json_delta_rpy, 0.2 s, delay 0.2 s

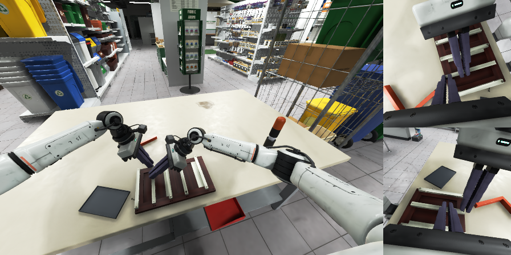R 495 51 38, -1 75 -66, 100 1 0, 7. L 549 60 43, -5 -31 -95, -99 16 0, 6. Base. Head -16 38. Camera 152 -24 531, 76 -22 -61, -27 -96 0

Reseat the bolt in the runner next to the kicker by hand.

{"right": {"grip": 0.07}, "left": {"position": {"x": -0.8, "y": -0.4, "z": 0.3}, "rotation": {"roll": 0.0, "pitch": 0.0, "yaw": 6.8}, "grip": 0.00}}
